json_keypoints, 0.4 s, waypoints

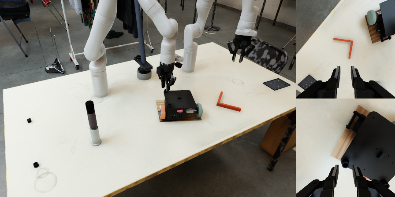R 346 -52 140, 0 0 -100, 99 11 0, 32. L 488 283 291, 0 0 -100, -71 -70 0, 24. Camera 1190 -627 787, -71 39 -59, 48 88 1
{"right": {"points": [346.2, -52.0, 260.1, 320.4, -54.5, 140.1, 372.2, -49.0, 140.1]}, "left": {"points": [488.8, 282.8, 411.2, 472.8, 267.6, 291.2, 504.0, 298.6, 291.2]}}

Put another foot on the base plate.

{"right": {"points": [353.1, -94.2, 325.0, 327.5, -95.4, 204.9, 379.4, -92.0, 205.1]}, "left": {"points": [489.0, 282.9, 411.2, 472.9, 267.6, 291.3, 504.1, 298.6, 291.2]}}
